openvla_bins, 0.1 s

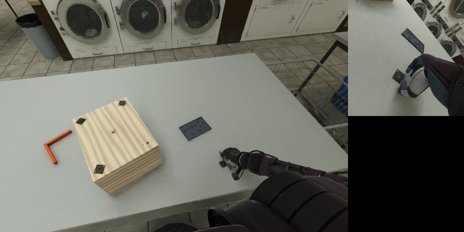R 236 212 753, 1 63 78, -44 -70 56, 12, tips 14 22 91, 14 57 91, 5 37 63, -8 34 55, -18 33 50. Base. Head -26 51. Camera 735, 0 -62 -78

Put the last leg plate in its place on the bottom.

127 129 128 128 128 128 37 128 128 128 128 128 128 128 128 128 128 128 128 128 128 128 128 128 128 128 128
